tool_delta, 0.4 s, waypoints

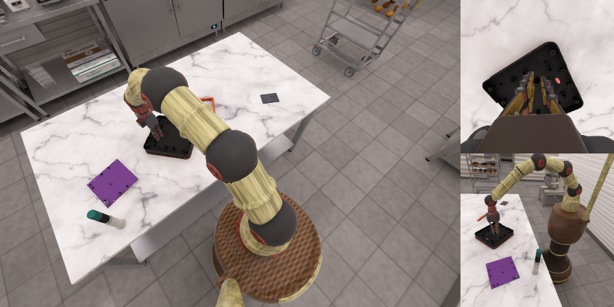R -386 876 590, 1 100 0, -80 1 60, 15. Base. Camera 984, 0 88 48, 100 -1 0

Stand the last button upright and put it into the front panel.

R532528541498500485494 B500500500
